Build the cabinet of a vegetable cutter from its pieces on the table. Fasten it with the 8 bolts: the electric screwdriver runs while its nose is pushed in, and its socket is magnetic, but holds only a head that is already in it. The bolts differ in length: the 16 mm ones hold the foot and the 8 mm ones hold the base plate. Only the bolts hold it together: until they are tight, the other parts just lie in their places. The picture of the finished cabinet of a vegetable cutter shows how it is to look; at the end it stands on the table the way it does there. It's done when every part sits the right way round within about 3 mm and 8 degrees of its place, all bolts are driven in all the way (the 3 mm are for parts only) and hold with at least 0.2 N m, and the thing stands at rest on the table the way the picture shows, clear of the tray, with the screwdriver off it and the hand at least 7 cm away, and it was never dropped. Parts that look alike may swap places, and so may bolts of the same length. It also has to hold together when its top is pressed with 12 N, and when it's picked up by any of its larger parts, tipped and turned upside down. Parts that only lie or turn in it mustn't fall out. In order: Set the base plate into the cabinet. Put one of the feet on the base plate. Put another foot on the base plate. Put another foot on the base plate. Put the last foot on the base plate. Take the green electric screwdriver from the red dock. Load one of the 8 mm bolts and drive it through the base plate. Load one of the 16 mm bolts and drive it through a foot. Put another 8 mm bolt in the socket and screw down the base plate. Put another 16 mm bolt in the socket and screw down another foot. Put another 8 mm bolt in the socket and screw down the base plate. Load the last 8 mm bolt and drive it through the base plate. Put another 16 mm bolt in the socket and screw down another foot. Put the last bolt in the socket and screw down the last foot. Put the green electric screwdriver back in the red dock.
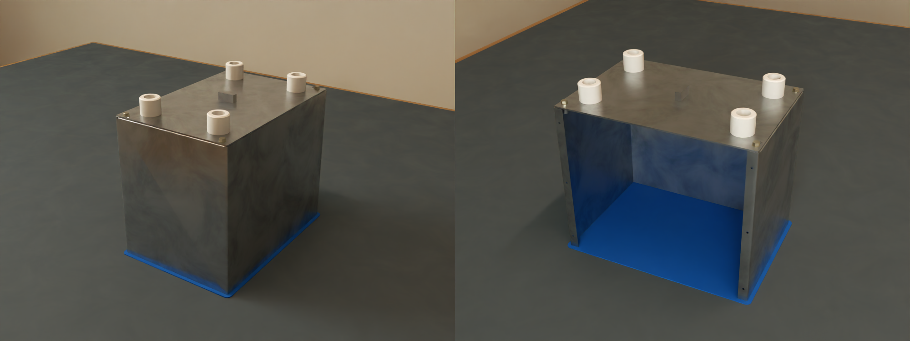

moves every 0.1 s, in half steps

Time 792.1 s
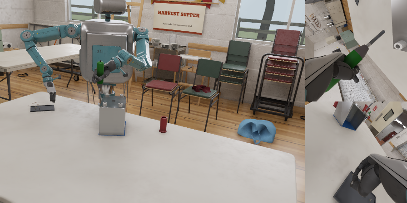C519 R347663682500600500548500412000t518539606i520552608m506544568e291568739 L437596592492543410599493488000t519438617i522432624m505462620e492589694

R550458496500464498500 L486518538535494506500
R552458494500464498500 L484516538535496508500m501505497
R552458494500462498500 L482518538533496508500
R552460496500462500500 L484518538533496508500
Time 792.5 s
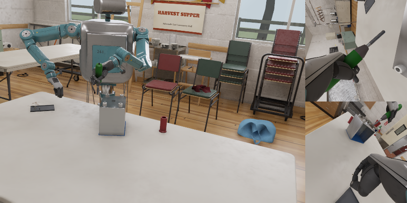C519 R358654681501600500569499428000t518539606i520552608m506544568e292567736 L434601600493562422600501491000t518438617i522432624m505462619e491590694

R552460496500462500500 L486520538535496508500m500503499
R552458496500464498500 L486520536535496508500
R554458496500464498500 L484520536533496508500m500504498
R552458496500462498500 L484518538533496508500i499516495m501505496
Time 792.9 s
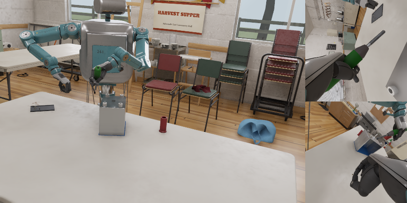C519 R369645680502600500586499449000t518539606i520552608m506544568e293569731 L431607609491579439600508495000t519438617i522432624m505462620e490591694

R552458496500462498500 L486520538535496508500m501506496
R550458496500464500500 L488520536535494508500
R550460496500464500500 L486522536533494506500m500503499
R552460494500464498500 L486520536533496506500
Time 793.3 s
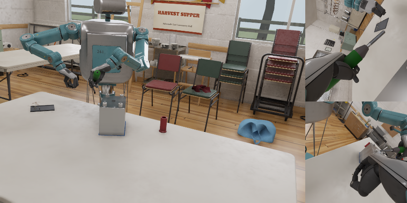C519 R380636679502600500597498475000t518539606i520552608m506544568e297573723 L428612617489591459599513502000t519438617i522432624m505462620e488592695

R552460494500464498500 L486520534533496508500
R550460494500464500500 L486520534533496508500m501505497
R550460494500464500500 L486522538533496508500
R552458496500464498500 L484522540533496508500
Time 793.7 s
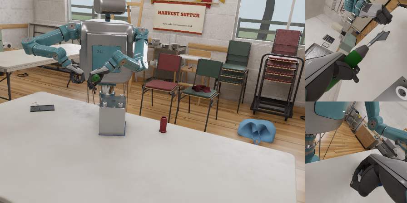C519 R391627678503600501600497501000t518539606i520552608m506544568e303577713 L425617626484597481598518509000t519438617i522432624m505462620e485593695

R552458496500464498500 L483518544525496505500m500503498
R552458496500464500500 L485514546514498502500
R550462496500466500500 L487510544506498501500e516528518
R544466495500468500500e547496449 L486508540m501505497e526520515
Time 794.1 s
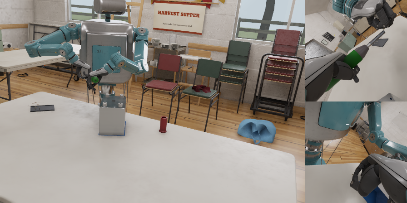C519 R402619677503600501596497527000t518539606i520552608m506544568e314579700 L422621635483598490597519512000t519438617i522432624m505462620e486598699

R530476497500478500500 L489504529
R514488498 L495498513502502502500
L498498504m500503499
hold
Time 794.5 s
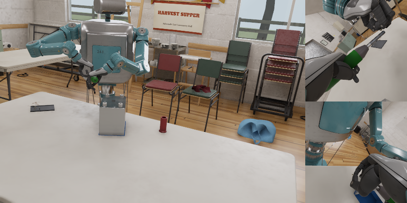C519 R404616677503600501594497534000t518539606i520552608m506544568e318578696 L421621638482598491597519512000t519438617i522432624m505462620e488599700

Lm500503498
Lm501505497
Lm501506496
Lm501505497
Lm500503498
hold
hold
Lm501505497
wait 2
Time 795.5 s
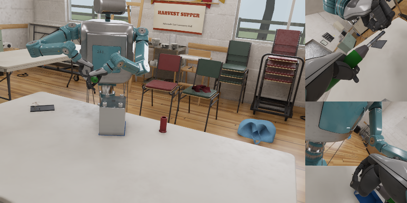C519 R404616677503600501594497534000t518539606i520552608m506544568e318578696 L421621638482598491597519512000t519438617i522432624m505463619e488599700

Lm500503499
hold
Lm500503498
Lm501505497
Lm501506496
Lm501505497
Lm500503498
Lt504483490i498517495
hold
Lm501505497
Lt505483489
hold
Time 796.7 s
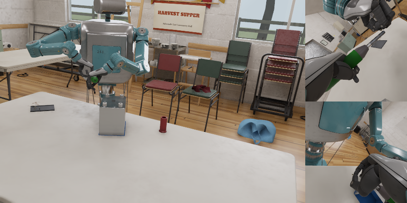C519 R404616677503600501594497534000t518539606i520552608m506544568e318578696 L421621638482598491597519512000t518438617i521432624m505462619e488599700

Lm500503499
Li499517494
hold
Lm501505496
hold
Lm501505497
Lm500502499
hold
hold
Lm500504498
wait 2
Lm501505497
Lt504483490
